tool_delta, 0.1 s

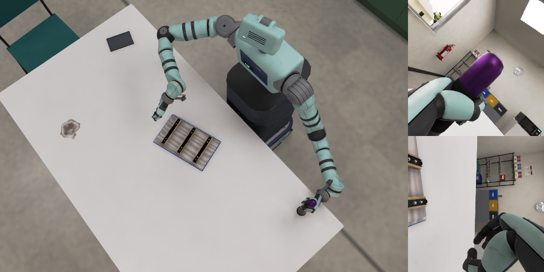R -328 1729 754, -61 79 8, -28 -11 -96, 3, tips 15 28 91, 15 51 91, 5 36 62. L 353 1726 296, -99 -11 8, 7 7 99, 0, tips 31 -54 86, 16 -28 64, 5 -26 62. Base. Camera 1909, -4 94 34, 100 5 0

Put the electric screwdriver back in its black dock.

R500500500500500500499i500500500m500500500 L498501500500499500500t497490493i502491477m500487485 B500500500
